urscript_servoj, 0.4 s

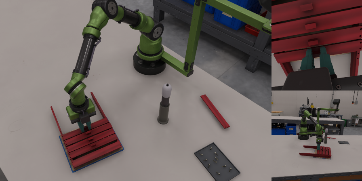R joints 3 47 30 80 -45 70 -63, 488 142 56, 0 0 -100, 97 -25 0, 17. Camera 744 731 910, -45 -51 -73, -75 67 0
servoj([0.0481, 0.8286, 0.5305, 1.3893, -0.7843, 1.2277, -1.0996])
rq_move(210)

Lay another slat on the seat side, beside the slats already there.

servoj([0.0481, 0.8304, 0.5302, 1.3897, -0.7842, 1.2253, -1.0986])
rq_move(179)
